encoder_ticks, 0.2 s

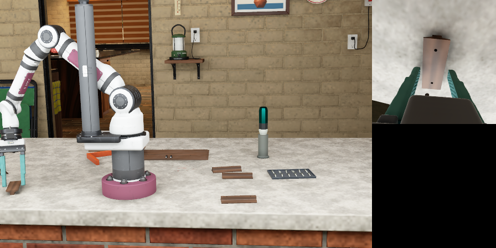R joints -82 44 105 10 46 34, -6 377 27, -25 -8 -97, 32 -95 0, 46. Camera -1460 -347 487, 98 11 -18, 11 -99 -2
1111,2548,3241,2158,2573,2435,46

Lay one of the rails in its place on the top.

1108,2547,3241,2152,2571,2444,32
